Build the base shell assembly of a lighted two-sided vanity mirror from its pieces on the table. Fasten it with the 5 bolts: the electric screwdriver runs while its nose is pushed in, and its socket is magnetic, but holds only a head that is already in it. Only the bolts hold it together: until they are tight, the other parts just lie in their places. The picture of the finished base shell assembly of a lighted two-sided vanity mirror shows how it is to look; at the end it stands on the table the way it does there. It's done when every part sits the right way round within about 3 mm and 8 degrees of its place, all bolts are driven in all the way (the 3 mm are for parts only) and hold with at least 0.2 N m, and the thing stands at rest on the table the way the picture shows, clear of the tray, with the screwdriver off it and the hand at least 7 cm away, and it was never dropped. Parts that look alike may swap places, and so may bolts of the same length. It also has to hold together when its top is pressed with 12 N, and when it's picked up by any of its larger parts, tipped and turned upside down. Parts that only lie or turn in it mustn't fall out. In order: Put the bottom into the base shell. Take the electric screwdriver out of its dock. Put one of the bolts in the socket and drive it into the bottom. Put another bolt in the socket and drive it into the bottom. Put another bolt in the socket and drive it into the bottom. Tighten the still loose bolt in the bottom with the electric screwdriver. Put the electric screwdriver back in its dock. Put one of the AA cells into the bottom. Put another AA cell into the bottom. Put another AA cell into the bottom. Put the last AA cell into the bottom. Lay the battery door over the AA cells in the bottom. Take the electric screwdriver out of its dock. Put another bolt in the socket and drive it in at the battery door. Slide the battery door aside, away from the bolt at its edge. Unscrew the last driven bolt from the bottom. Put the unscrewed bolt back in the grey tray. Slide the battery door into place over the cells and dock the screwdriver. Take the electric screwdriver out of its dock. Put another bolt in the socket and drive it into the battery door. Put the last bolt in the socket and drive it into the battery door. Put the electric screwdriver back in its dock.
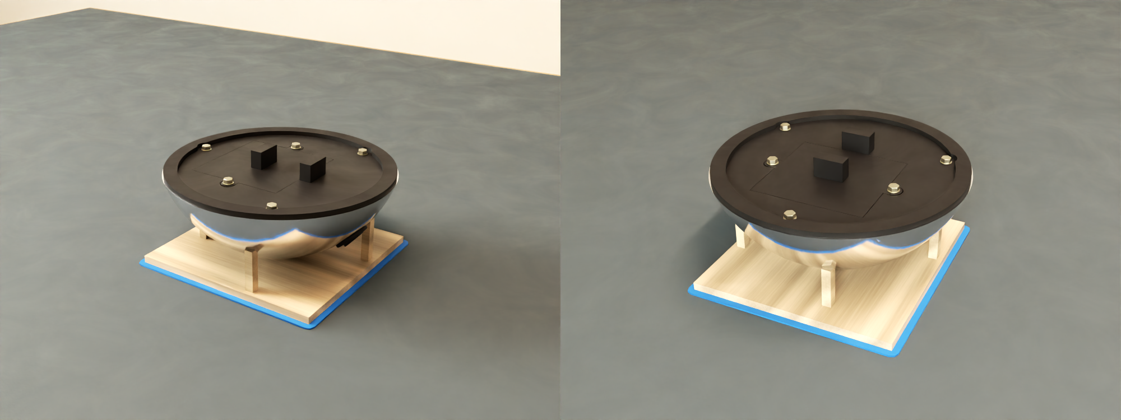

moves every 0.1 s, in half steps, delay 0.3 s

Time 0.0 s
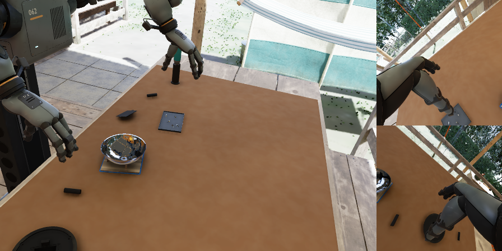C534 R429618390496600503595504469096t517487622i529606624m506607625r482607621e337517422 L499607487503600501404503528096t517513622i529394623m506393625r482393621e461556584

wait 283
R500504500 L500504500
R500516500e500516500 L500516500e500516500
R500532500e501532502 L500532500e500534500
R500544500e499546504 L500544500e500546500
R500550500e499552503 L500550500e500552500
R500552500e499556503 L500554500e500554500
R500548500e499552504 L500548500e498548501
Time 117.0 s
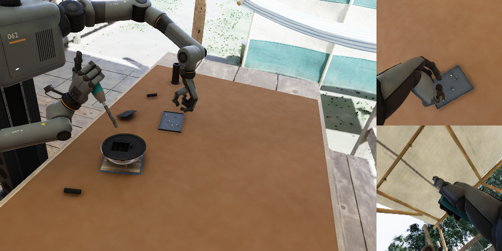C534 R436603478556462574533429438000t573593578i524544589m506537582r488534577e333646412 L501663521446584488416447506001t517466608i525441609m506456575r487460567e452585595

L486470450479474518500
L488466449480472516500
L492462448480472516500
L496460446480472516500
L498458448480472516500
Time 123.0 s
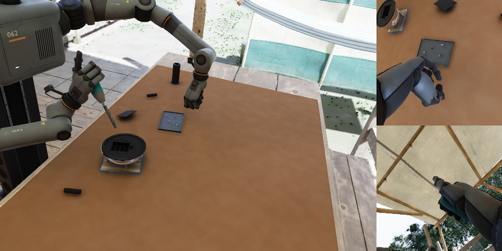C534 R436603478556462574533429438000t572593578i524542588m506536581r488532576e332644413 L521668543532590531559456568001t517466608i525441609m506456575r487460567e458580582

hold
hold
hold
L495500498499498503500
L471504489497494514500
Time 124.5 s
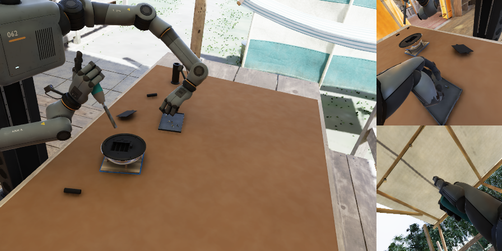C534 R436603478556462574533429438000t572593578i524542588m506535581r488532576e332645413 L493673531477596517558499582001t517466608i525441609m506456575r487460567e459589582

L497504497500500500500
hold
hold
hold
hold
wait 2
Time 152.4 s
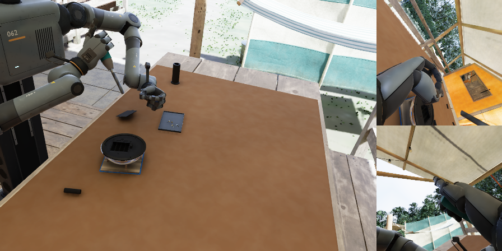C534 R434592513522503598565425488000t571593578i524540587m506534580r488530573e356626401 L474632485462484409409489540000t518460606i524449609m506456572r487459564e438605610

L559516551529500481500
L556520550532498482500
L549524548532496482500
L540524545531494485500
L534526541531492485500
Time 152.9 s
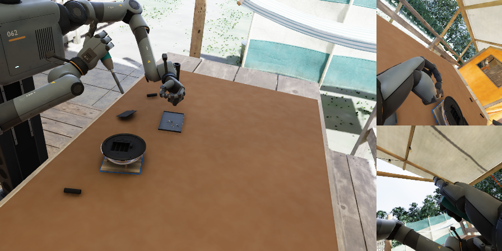C534 R434592513522503598565425488000t571593578i524540587m506534580r488530573e356626401 L491638498460518410409492540000t518460606i524449609m506456572r487459564e439591611

L529526539533492484500
L522530539533490486500
L517532534532488489500
L511536530533486490500
L505534526533486490500
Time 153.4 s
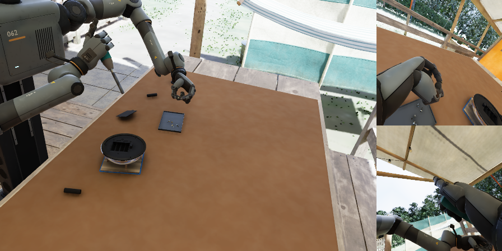C534 R434592513522503598565425488000t571594578i524540587m506534580r488530573e356626401 L501647510469549419405495532000t518460606i524449609m506456572r487459564e438585612

L500536523533486490500
L495538521531486493500
L492538518532484495500
L488538513532484495500
L483540510531484497500
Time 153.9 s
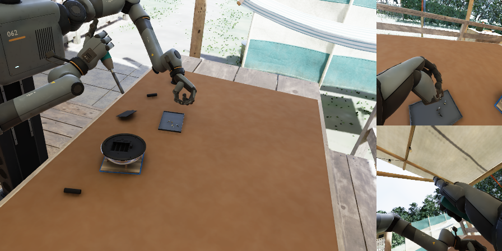C534 R434592513522503598565425488000t571594578i524540587m506534580r488530573e356626401 L505657518484574435402496519000t518460606i524449609m506456572r487459564e436581613

L481538507529484498500
L483536506528486501500
L486532503524488502500
L489526500520488501500
L491524499517490500500
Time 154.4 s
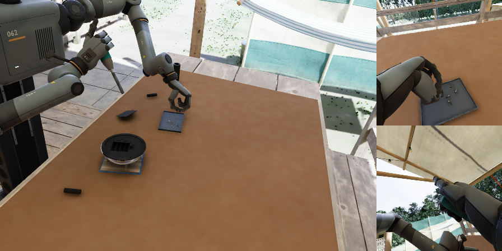C534 R434592513522503598565425488000t571594578i524540587m506534580r488530573e356626401 L502669522495590457400495502000t518460607i524449609m506456572r487459564e438583611

L494518500513492500500
L496512499509494501500
hold
L500500500503500501500
hold
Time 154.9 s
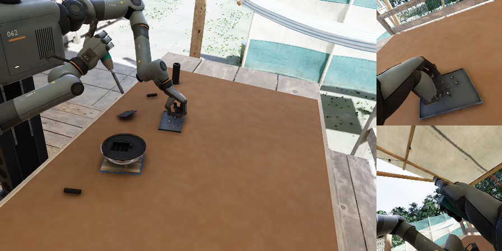C534 R434592513522503598565425488000t571594578i524540587m506534580r488530573e356626401 L500677522497596473401495491000t518460607i524449609m506456572r487459564e442587608

hold
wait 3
L500502500
L500506500
L500508500
L499508498
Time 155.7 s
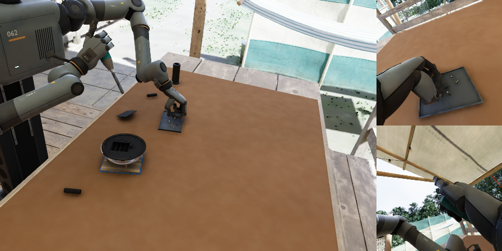C534 R434592513522503598565425488000t571594578i524540587m506534580r488530573e356626401 L500678522497597475401494490000t518460607i524449609m506456572r487459564e443588607

L497506499
L498506501
L500506500t500501501i500499500m500500501r500500501
Lt500503501i501496500m500500502r500501502
Lt500505501i501493501m500500503r500501502
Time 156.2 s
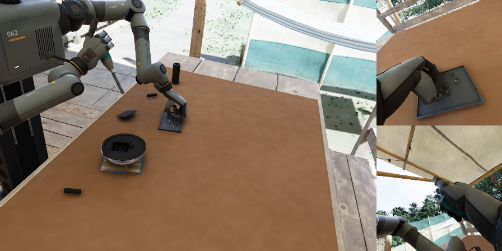C534 R434592513522503598565425488000t571594578i524540587m506534580r488530573e356626401 L500680522497597475401494490000t518460607i524449609m506456572r487459564e443589607

Lt500505500i501493500r500500502
Lr500500501
Li500498500
hold
hold
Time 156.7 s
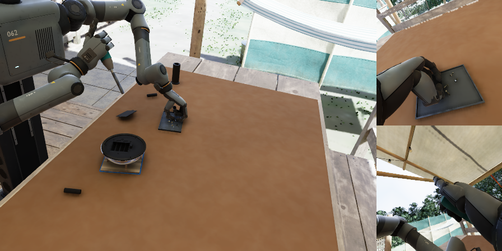C534 R434592513522503598565425488000t571594578i524540587m506534580r488530573e356626401 L500681522497597475401494490000t518465607i525442609m506456575r487460566e444590607

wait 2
L498496501
L498490501
L500484500
L500484500
L500488500
L500494500
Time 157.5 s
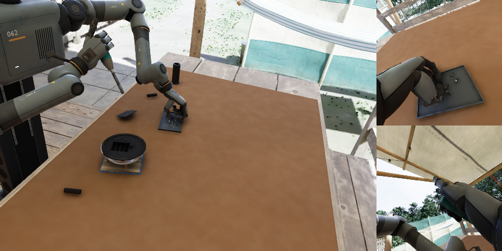C534 R434592513522503598565425488000t571594578i524540587m506534580r488530573e356626401 L500679522497597475401494490001t518466607i525441609m506456575r487460567e443589607

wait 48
L498496501
L500484500499500498500
L501470504
L504466511498498494500
L509470518495498491500
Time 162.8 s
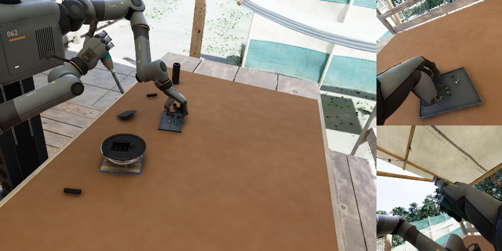C534 R434592513522503598565425488000t571594578i524540587m506534580r488530573e356626401 L500677522497597475401494490001t518466607i525441609m506456575r487460567e443587607

L509496518495498493500
L507522514496498495500
L505530507
L503524503
hold
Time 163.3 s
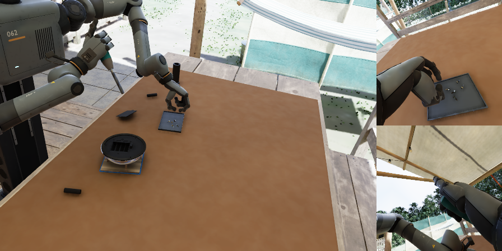C534 R434592513522503598565425488000t571594578i524540587m506534580r488530573e356626401 L501671526502596473401499489001t518466607i525441609m506456575r487460567e440584610

L498504501
hold
hold
hold
hold
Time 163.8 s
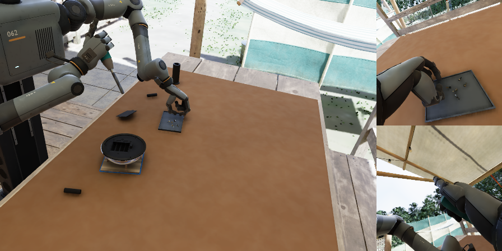C534 R434592513522503598565425488000t571594578i524540587m506534580r488530573e356626401 L502676527503596472401500488001t518466607i525441609m506456575r487460567e440586610

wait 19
L497500497500498500500
L495506491500490500500
L491510486502486499500
L488512485502484499500
L490512489500486500500
L494512494
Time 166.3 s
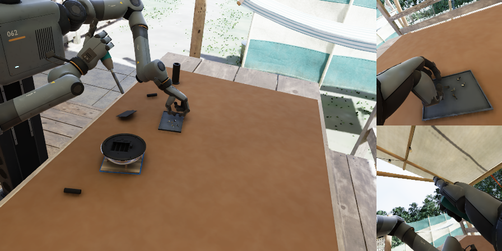C534 R434592513522503598565425488000t571594578i524540587m506534580r488530573e356626401 L502677525505596472401500483001t518466607i525441609m506456575r487460567e441588609

L497510499
L500508500
L500506500
hold
hold
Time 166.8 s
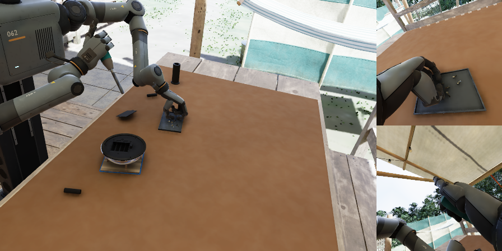C534 R434592513522503598565425488000t571594578i524540587m506534580r488530573e356626401 L500680523507596473403500476001t518466607i525441609m506456575r487460567e443592607

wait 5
L500500500
L502502499
hold
hold
L498500501
hold
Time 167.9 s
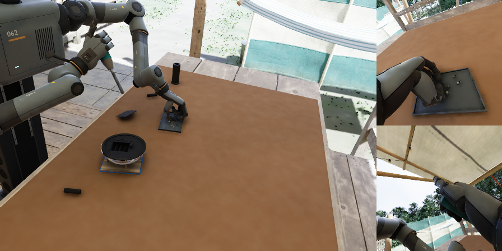C534 R434592513522503598565425488000t571594578i524540587m506534580r488530573e356626401 L501681523507596473403500476001t518466607i525441609m506456575r487460567e443593607

Li500499500
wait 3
L500502500
hold
hold
Lt499500501
hold
Li500500501
hold
R500500500 Lt500501501
Lt500499501i500503500
Lt500496500i500506499
hold
Lt500496500i500505499
R500498500 Li500504500
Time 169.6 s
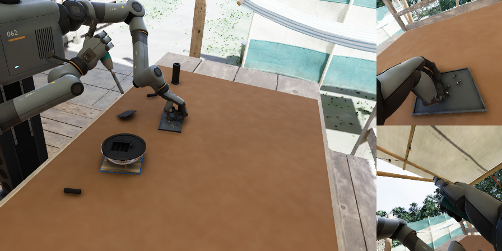C534 R434592513522503598565425488000t571594578i524540587m506534580r488530573e356626401 L500681523507596473403500476000t517466607i525442609m506456575r487460567e443593607

L500502500t500498501
Lt500497500
Lt500501500i500501499
Lt500498499i500503498m500500497r500500498
L500500500r500500497
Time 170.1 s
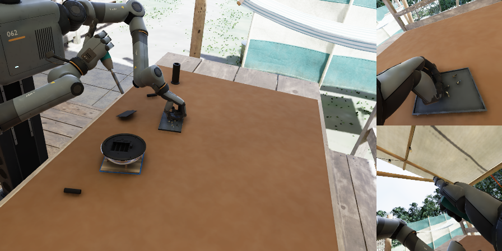C534 R434592513522503598565425488000t571594578i524540587m506534580r488530573e356626401 L500681523507596473403500476000t518461607i524448609m506456575r487460567e443593607

L498496501i500504498m500500497
L500494500m500500497r500500497
L500490500t501497499m500500497r500500497
Lm500500497
L500496500m500500497r500500497
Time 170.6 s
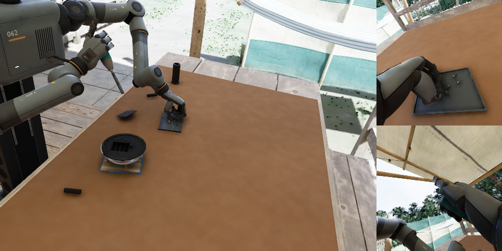C534 R434592513522503598565425488000t571594578i524540587m506534580r488530573e356626401 L500681523507596473403500476000t517461607i524449609m506456571r487460563e443592607

Lm500500497
Lm500500497r500499498
Lm500499498
Lr500499499
Lr500499499
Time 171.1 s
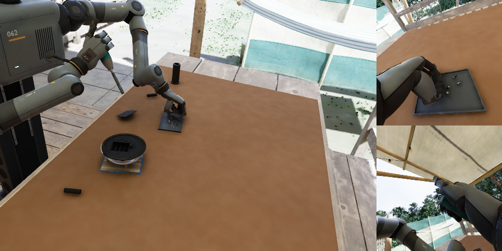C534 R434592513522503598565425488000t571594578i524540587m506534580r488530573e356626401 L500680523507596473403500476000t517461607i524449609m506456567r487460560e443592607

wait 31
Lt502497499
Le492520507
Le485536512
Le483540512
Le483540510
Le480544509
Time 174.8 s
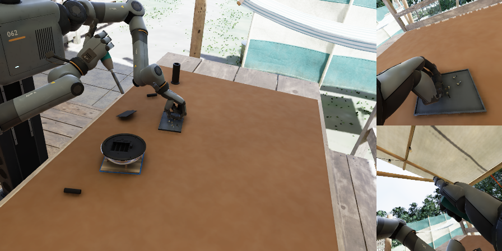C534 R434592512522503598565425488000t571594578i524540587m506534580r488530573e356626401 L501680523507596473403500476000t517461607i524449609m506455565r487458558e442593608

Le479546507
Le477552506
L499500498e474556505
Le473556501
L498500501
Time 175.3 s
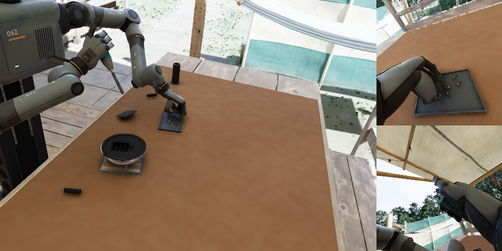C534 R434592512522503598565425488000t571594578i524540587m506534580r488530573e356626401 L501680523507596473403500476000t517461607i524449609m506455565r487458558e437605611

Le491516499
hold
hold
hold
hold
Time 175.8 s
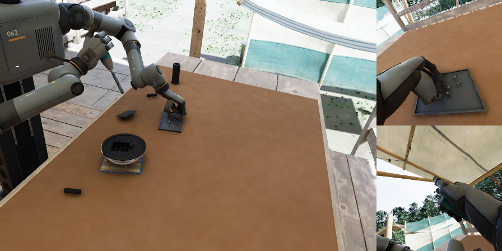C534 R434592513522503598565425488000t571594578i524540587m506534579r488530573e356626401 L500680523507596473403500476000t517461607i524449609m506455565r487458558e431616612

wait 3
L499498498496506501500
L498494494493512505500
L494490489492518507500
L491484482491522510500
L486476473490526512500
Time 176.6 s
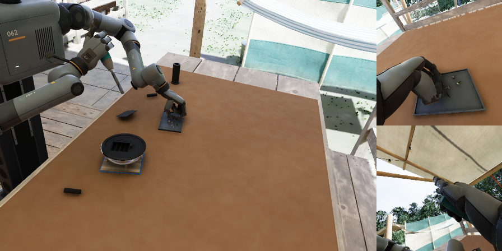C534 R434592512522503598565425488000t571594578i524540587m506534579r488530573e356626401 L500680523505596471402499479000t517461607i524449609m506455565r487458558e431615612

L482468468488528513500
L478464463486530514500
L477464459484532514500
L476462456484532514500
L474460452486532514500
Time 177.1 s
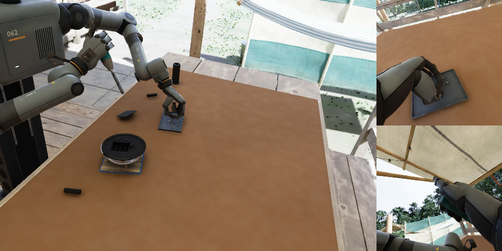C534 R434592513522503598565425488000t571594578i524540587m506534579r488530573e356626401 L496673516488592463401488502000t517461607i524449609m506455565r487458558e433608613

L472460453486530515500
L472460453486530515500
L472460451486532515500
L469460449486532514500
L470460451486532514500
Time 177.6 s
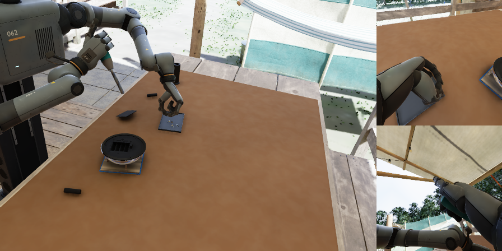C534 R434592513522503598565425488000t571594578i524540587m506534579r488530573e356626401 L487661503462582457410477536000t518461607i524449609m506455565r487458558e439602610

L470458451486532515500
L467458448485532516500
L467458448484532514500
L469460449486530514500
L467458448486530514500
